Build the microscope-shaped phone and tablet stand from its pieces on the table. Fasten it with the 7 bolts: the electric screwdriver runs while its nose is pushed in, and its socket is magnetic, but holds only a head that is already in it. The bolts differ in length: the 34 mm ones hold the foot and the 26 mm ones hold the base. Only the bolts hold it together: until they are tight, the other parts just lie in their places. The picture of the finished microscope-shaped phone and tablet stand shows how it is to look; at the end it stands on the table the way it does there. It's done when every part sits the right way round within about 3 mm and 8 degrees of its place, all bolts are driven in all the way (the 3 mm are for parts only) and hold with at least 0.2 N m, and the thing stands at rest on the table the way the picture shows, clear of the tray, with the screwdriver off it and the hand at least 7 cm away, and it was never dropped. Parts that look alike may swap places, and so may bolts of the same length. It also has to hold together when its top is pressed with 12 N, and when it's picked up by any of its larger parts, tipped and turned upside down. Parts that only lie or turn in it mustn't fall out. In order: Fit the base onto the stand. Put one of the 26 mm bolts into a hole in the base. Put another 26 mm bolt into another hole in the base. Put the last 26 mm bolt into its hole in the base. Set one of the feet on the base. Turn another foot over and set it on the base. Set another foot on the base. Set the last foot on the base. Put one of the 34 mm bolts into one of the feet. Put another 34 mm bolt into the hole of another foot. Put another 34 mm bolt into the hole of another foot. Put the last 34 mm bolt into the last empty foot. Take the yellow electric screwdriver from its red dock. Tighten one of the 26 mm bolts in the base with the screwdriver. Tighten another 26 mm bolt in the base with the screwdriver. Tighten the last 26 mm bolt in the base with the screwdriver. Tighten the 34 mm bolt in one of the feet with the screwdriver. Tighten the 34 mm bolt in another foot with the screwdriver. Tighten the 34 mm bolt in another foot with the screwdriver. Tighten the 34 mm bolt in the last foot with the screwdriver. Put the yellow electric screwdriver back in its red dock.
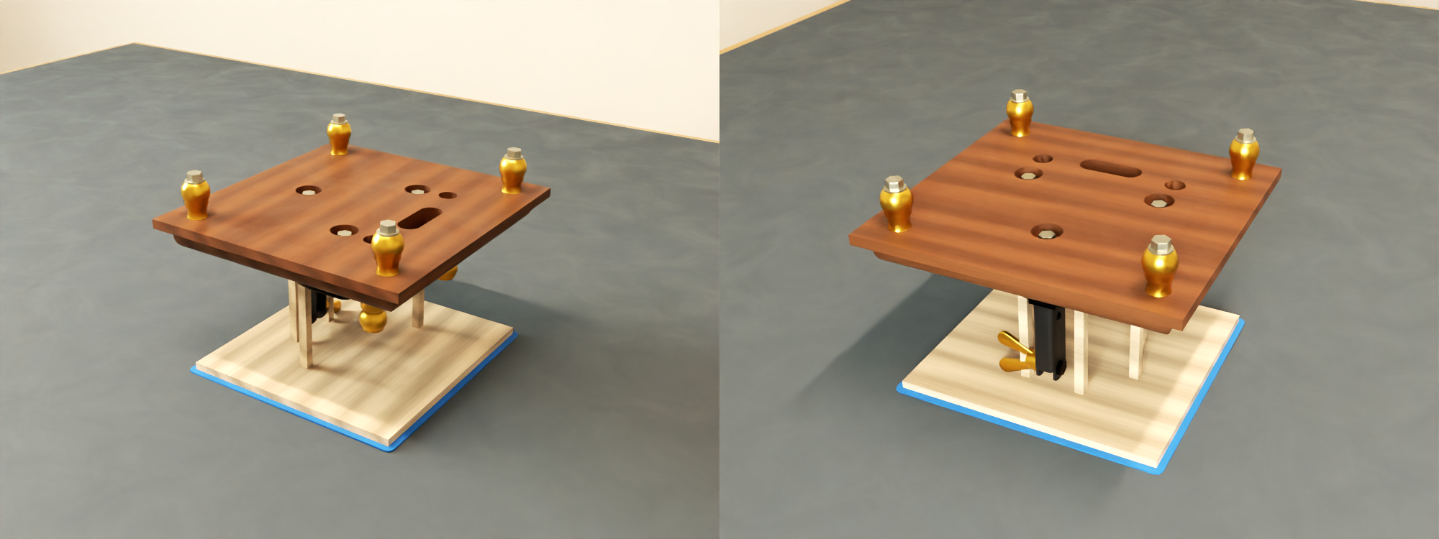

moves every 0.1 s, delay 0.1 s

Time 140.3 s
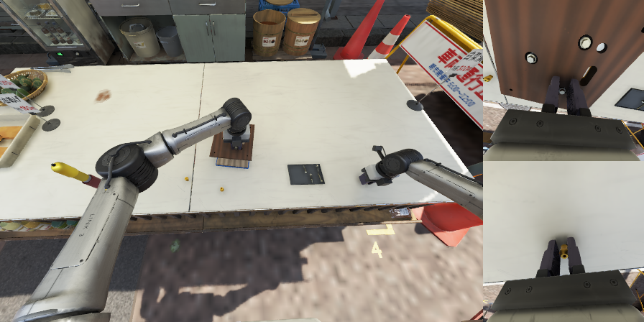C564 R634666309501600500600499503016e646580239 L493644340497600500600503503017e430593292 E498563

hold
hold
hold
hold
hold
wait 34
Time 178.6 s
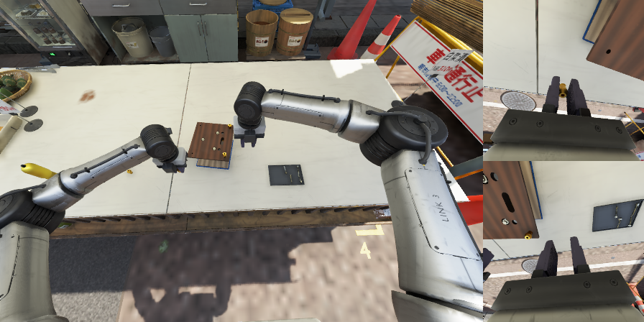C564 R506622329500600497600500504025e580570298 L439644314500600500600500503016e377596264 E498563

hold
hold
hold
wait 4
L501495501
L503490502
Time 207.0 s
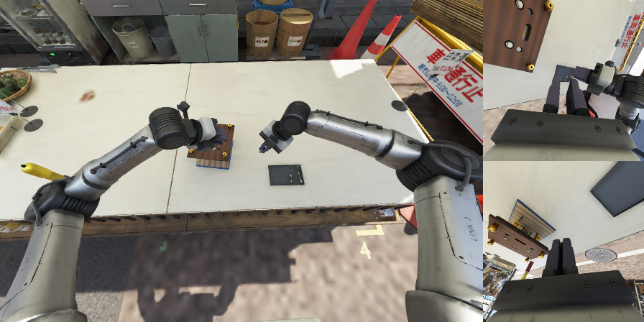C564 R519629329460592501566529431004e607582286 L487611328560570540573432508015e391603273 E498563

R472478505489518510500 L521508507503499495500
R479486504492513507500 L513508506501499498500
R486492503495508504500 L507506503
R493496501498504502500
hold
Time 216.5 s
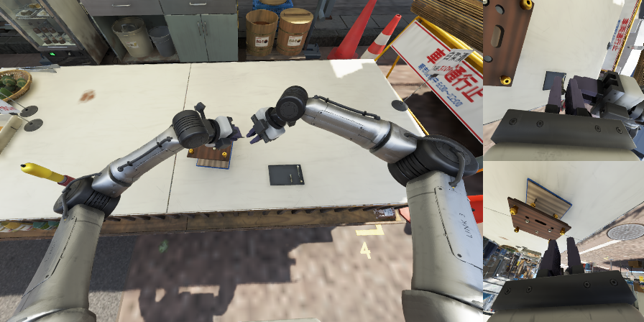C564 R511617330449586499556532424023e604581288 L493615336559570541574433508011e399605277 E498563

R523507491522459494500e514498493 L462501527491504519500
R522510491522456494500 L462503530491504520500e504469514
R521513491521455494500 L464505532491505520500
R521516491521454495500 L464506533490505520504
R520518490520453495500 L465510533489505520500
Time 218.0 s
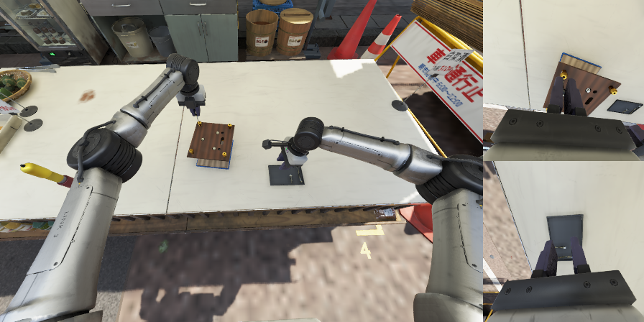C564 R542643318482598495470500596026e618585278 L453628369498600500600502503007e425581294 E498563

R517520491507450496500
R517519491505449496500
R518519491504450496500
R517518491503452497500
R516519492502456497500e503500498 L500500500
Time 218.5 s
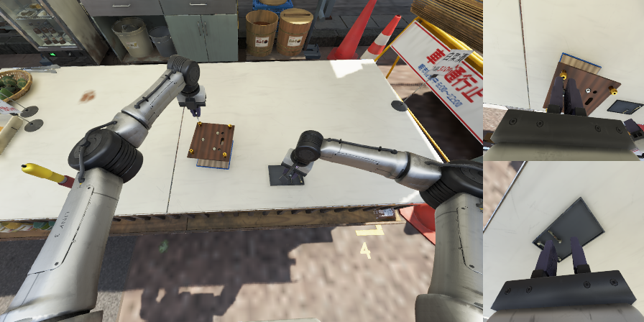C564 R550653313494600493407497536026e621587275 L453629369498600500600502503007e425581294 E498563

R512518494501466498500
R508516496500477498500
R504513498500487499500
R501509499
R500505499
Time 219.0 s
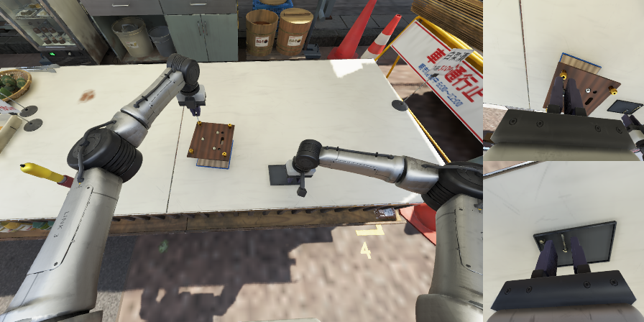C564 R553660311500600493400499498026e621587275 L453628369498600500600502503007e425581294 E498563

hold
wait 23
R500500500500500500497
R500501501500500500507
R501502501500500500504 L500501500
R501503500500499500500 L501502500
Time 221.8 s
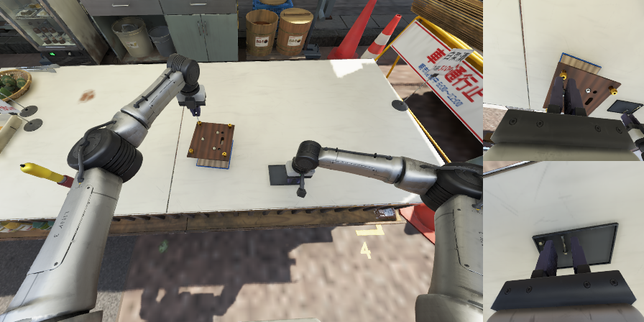C564 R553661311499600493400499498023e620588275 L453628369498600500600502503007e425581294 E498563

R501504500500499500504 L501504501
R500506500500500500504 L501503501
R500507500500500500490 L501502500
R500507500500500500497
R500507500
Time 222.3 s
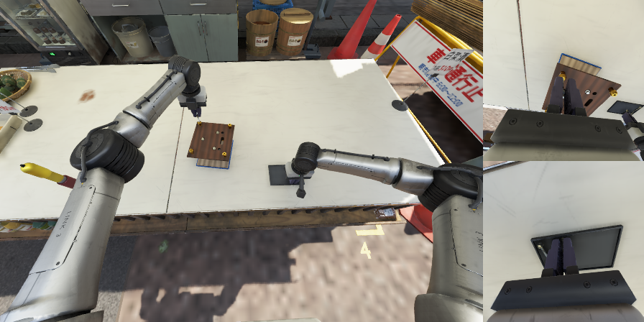C564 R553664311499600493400499498004e620589275 L453629370498600500600502503007e426582294 E498563

R500506500
R500505500
hold
R499502500
R499501500500500500496
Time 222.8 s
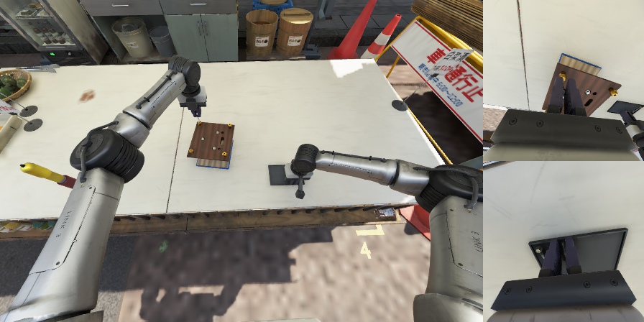C564 R553666311499600493400499498010e620590275 L453629370498600500600502503007e425582294 E498563

hold
hold
hold
R500501500500500500497
hold
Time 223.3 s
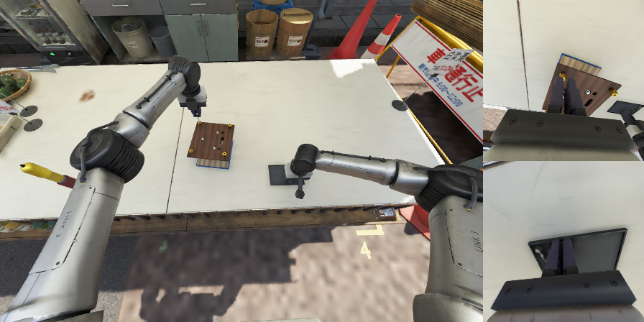C564 R553666311499600492400499498004e619590275 L453629370498600500600502503007e426582294 E498563

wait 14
L500501500
hold
L500502500
L500502500
L500503500
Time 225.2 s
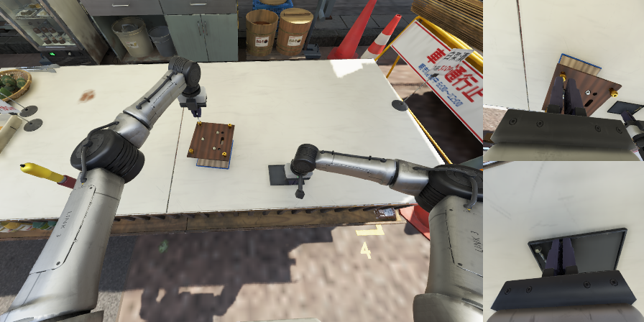C564 R553666311499600493400499498004e620590275 L453630370498600500600502503007e426582294 E498563

hold
hold
hold
hold
hold
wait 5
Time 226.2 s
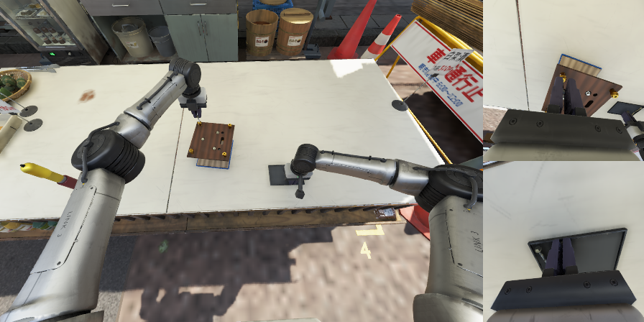C564 R553666311499600493400499498004e620590275 L453630370498600500600502503007e426582294 E498563

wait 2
L500502500
L500504500
L500507500
L500510500
L500511500
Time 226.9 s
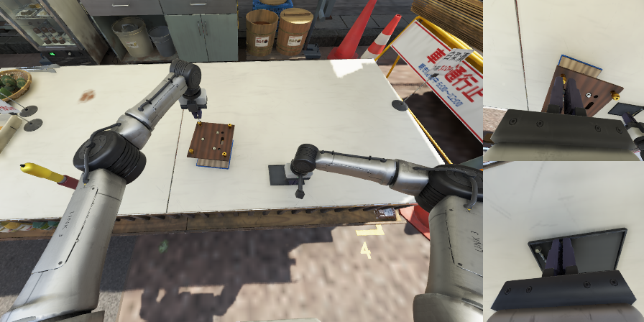C564 R553666311499600493400499498004e620590275 L453633370498600500600502503007e426584294 E498563

L500509499
L500506499
L499505500
L499503500500500500514
L500501500500500500510
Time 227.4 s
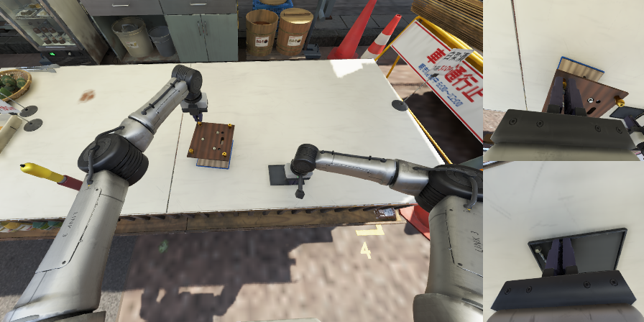C564 R553666311499600493400499498004e620590275 L453636369498600500600502503007e426585294 E498563

hold
hold
hold
hold
hold
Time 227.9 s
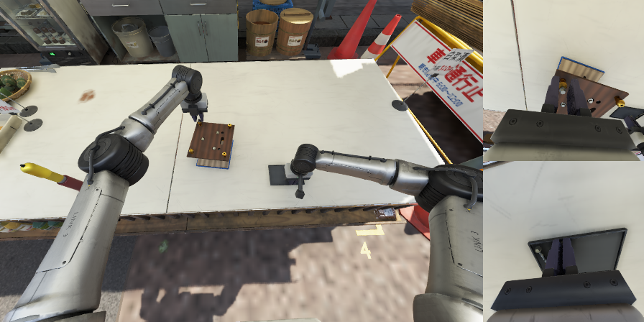C564 R553666311499600493400499498004e620590275 L453637369498600500600502503017e427585294 E498563

hold
hold
hold
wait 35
R500500500 L500499500
R500497500 L500496500
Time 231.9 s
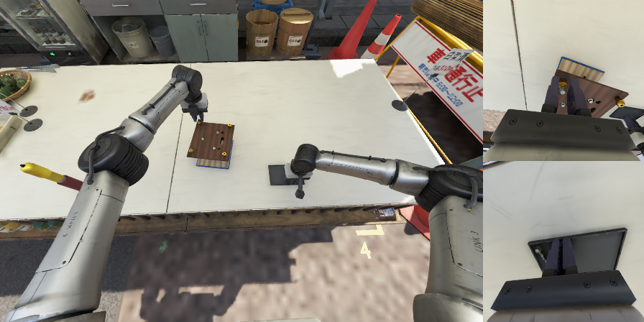C564 R553666311499600493400499498004e620590275 L453636369498600500600502503017e427585294 E498563

R499493500500502500500 L502492499500500499503
R497487502501508500500 L505486494502499497500e483495497
R494484503500515501500 L510481488504498493500
R489482504499525502500 L515478479507497489500
R485482505499535502500 L520478472509496486495
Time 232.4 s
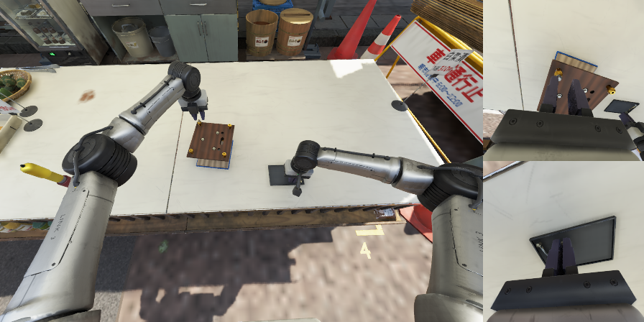C564 R552661312497600493401498513004e620589275 L456630366505600505600495505020e420584292 E498563

R483483506498542503500e496497504 L524478467510495484500
R482484508497546503500 L526478465510495482500
R482483509496548503500 L527477465510495480500
R482482509495548503500 L527477465509495480500
R482482508494548504500 L529478463509495480500
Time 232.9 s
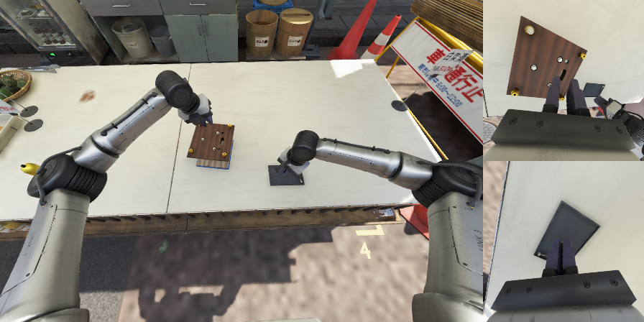C564 R543651317486599495447497585004e617589277 L471617348536590526591461510015e397592282 E498563

R482483508493548504500e494498505 L531480463509496480500
R482483508492547504500 L532484464509496479500
R482482508490547504500 L532489468508496480500
R483482508489547504500 L531496475507497483500e500521491
R483482508488547504500 L530501483505498487500
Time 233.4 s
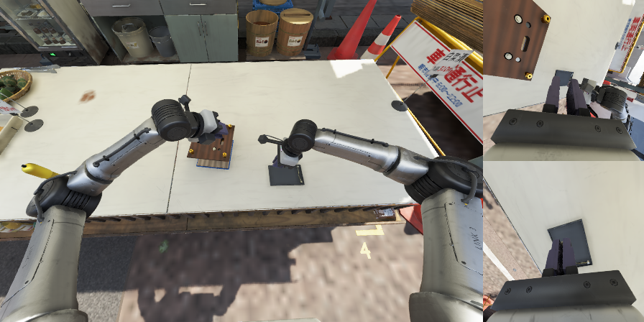C564 R534642320475597496530512595004e614589280 L488610331560568542572431508015e392603275 E498563

R482482509487547504500e493497506 L524506494503499492500
R482482509486547505500 L518508501502500495500
R481482509485547505500 L511507503501500498500
R481482508484546505500 L506505502
R481483508483545505500e491496507 L502503502
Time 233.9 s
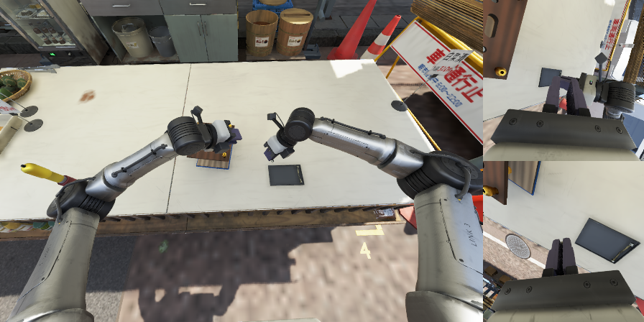C564 R525632323464593497587534535004e610588283 L497613330565561545566425506015e397608275 E498563

R481483509482545505500 L500501501
R481483510480545505500
R481484509479545506500
R480485509479544506500
R480487509478542505500e489497507
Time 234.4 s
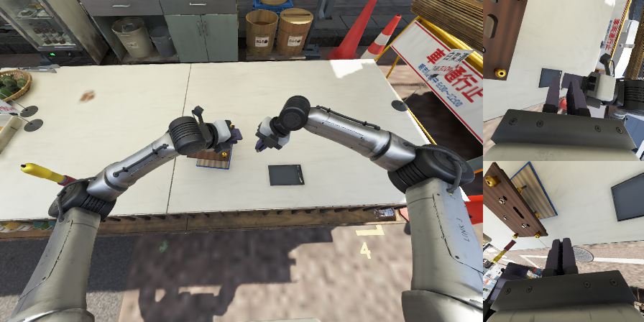C564 R513623327453588498577539450004e605587287 L497613330565561545566425506015e397608275 E498563

R481489509479538505500
R484491508483531504500
R488494505488522503500
R493497503493513502500
R497499501497506501500
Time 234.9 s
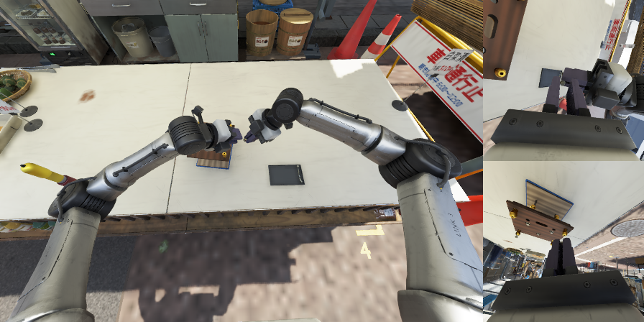C564 R505619331447585499539524411004e600586289 L497613330565561545566425506015e397608275 E498563

hold
hold
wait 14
L501501501
L503503502
L506506503
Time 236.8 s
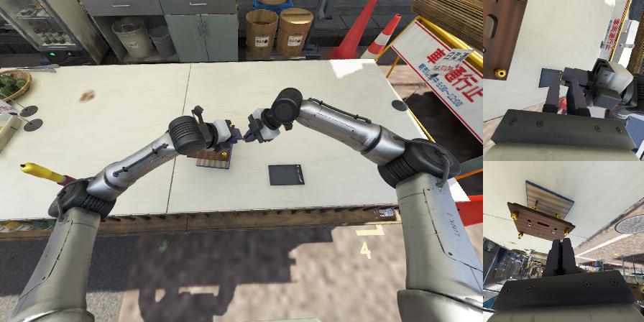C564 R505618331447584499538523411004e600586289 L497613330565561545566425506015e397608275 E498563

L508507504
L508507504
L507506504
L505505503
L503503502
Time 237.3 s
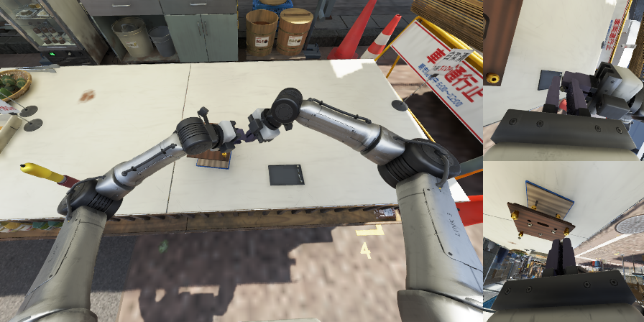C564 R505618331447585499538523411004e600586289 L501617332565561544566425506015e401610276 E498563

hold
L501500501
L500500501500500500494
L500500500
L500500500
hold
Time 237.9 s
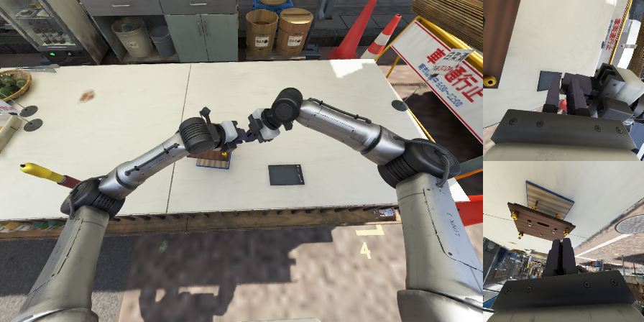C564 R505618331447584499538523411004e600586289 L502617333565561544566425506014e401610276 E498563

L500500500500500500497
hold
hold
hold
L500500500500500500497
hold
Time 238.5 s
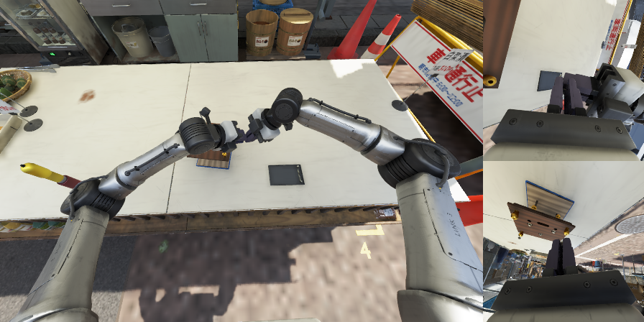C564 R505618331447585499538523411004e600586289 L502617333565561544566425506007e401610276 E498563

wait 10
R500500500500500500514
R500500500500500500511
hold
hold
hold
hold
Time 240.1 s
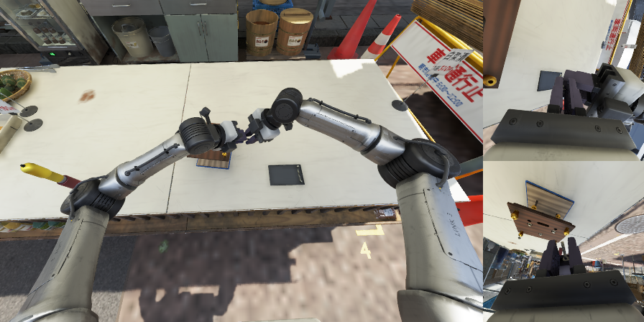C564 R505618331447584499538523411018e600586289 L502617333565561544566425506007e401610276 E498563

R501499500
R503497500 L498498500500500501500
R508496499501498499506 L495496501499500503500
R517496497504494496500 L490495506497501507500
R527500494507490493510 L487496514494502512500
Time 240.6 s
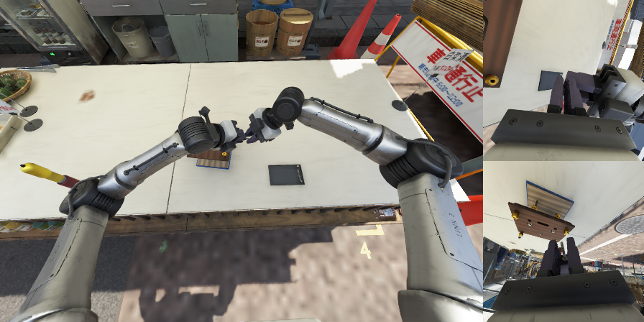C564 R507617331448585499540524412015e602584288 L500616333563564544568427507007e401607278 E498563

R535507491509485490500 L486498524492504517500
R541515489511481487500e523492487 L487501531490505521500
R542522489511478486500 L488504534489506524500
R542527489511477485500 L489507536488506525500
R541532488509476484500 L490511537487506525500
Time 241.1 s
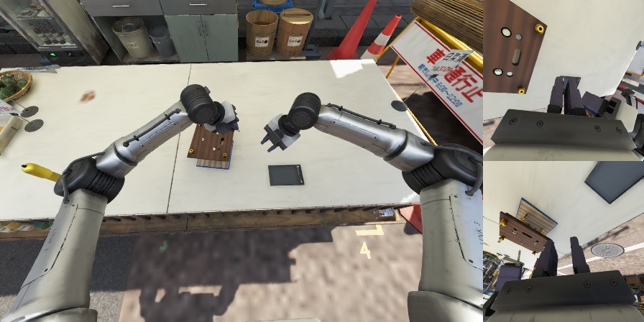C564 R527625325466594502570527434025e614583282 L492618347539588527590457510007e413592289 E498563

R539533488508475484500 L491512536487506524500
R537533488507476485504 L493514532488506521500
R536534488506476485500 L494515527489505518500
R537534487504475484500e511501491 L495516520492504514500
R536533487503475484500 L496515513495503510500
